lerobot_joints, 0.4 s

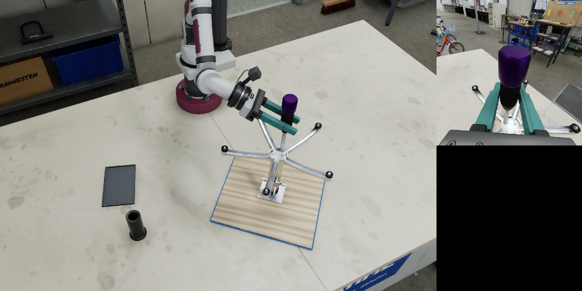R joints 18 21 116 73 68 28, 484 55 285, 63 68 -37, 74 -68 1, 31. Camera 1041 -421 1014, -59 28 -75, 43 90 0
{"j1.pos": 18.2, "j2.pos": 21.1, "j3.pos": 115.9, "j4.pos": 73.2, "j5.pos": 67.9, "j6.pos": 28.0, "grip.pos": 39}

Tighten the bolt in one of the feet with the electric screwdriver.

{"j1.pos": 22.1, "j2.pos": 11.8, "j3.pos": 121.5, "j4.pos": 60.2, "j5.pos": 77.5, "j6.pos": 28.8, "grip.pos": 0}
